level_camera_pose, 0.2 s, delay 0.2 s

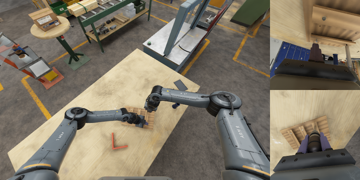R 120 769 190, -1 100 0, 95 0 -30, 35. L 103 867 83, 63 76 -12, 19 0 98, 0. Base. Head 0 64. Camera 931, 0 90 44, 100 0 0
R530692297499600500595500470035 L526717271563576488519500598000 B500500500 E500500

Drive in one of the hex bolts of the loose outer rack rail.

R530693297499600500595501470000 E501500
